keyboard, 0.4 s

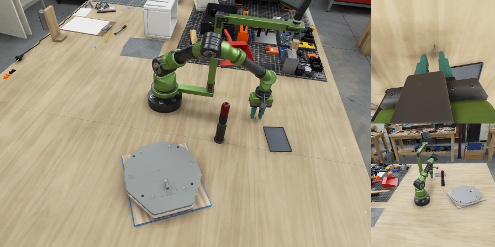R 374 867 946, 0 100 0, 100 0 0, 26. Camera 896, 3 70 71, 100 -5 0

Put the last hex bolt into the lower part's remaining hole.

> d3 f7 w1 e3 z2
